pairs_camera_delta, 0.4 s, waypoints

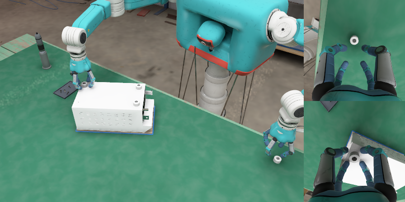R -281 -74 1151, 0 75 66, 91 27 -32, 42, tips 0 -28 124, 27 0 123, 0 28 123, -27 0 123. L 442 172 993, 0 75 66, 57 54 -62, 50, tips 0 32 123, 32 0 123, 0 -32 123, -32 0 123. Base. Camera 848, 0 -75 -66

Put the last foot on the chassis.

R: position x=+0 y=+0 z=+0 rotation rx=+0.0 ry=+0.0 rz=+0.0 grip=+1 thumb thumb_x=+0 thumb_y=+0 thumb_z=+0 index index_x=+0 index_y=+0 index_z=+0 middle middle_x=+0 middle_y=+0 middle_z=+0 ring ring_x=+0 ring_y=+0 ring_z=+0 | L: position x=+22 y=+14 z=+7 rotation rx=+0.0 ry=-0.4 rz=-0.5 grip=+1 thumb thumb_x=+0 thumb_y=+0 thumb_z=+0 index index_x=+0 index_y=+0 index_z=+0 middle middle_x=+0 middle_y=+0 middle_z=+0 ring ring_x=+0 ring_y=+0 ring_z=+0 | base forward=+0 left=+0 turn_left=+0.0
